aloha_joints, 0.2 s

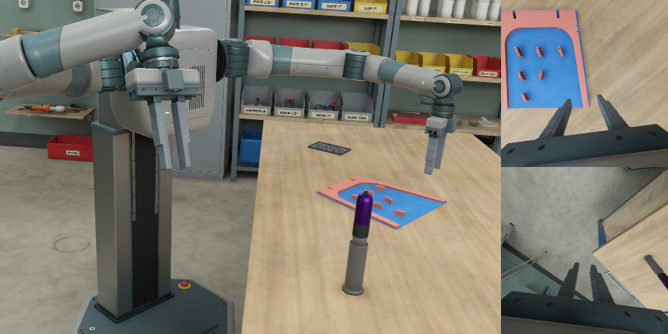R joints 101 67 -77 117 -99 99 -122, 585 -418 312, 40 -14 -90, 19 98 -6, 27. L joints 86 62 -88 72 -92 88 16, 644 578 104, 0 0 -100, -11 99 0, 62. Torso joints 633. Base. Camera 1299 -1021 632, -63 71 -33, 73 68 6
[1.505, 1.081, -1.528, 1.250, -1.601, 1.543, 0.280, 0.49, 1.768, 1.163, -1.346, 2.049, -1.729, 1.730, -2.128, 0.21, 0.633, 0.000, 0.000, 0.000]

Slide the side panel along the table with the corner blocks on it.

[1.475, 1.075, -1.531, 1.239, -1.605, 1.510, 0.275, 0.49, 1.768, 1.163, -1.346, 2.049, -1.729, 1.731, -2.128, 0.21, 0.633, 0.000, 0.000, 0.000]
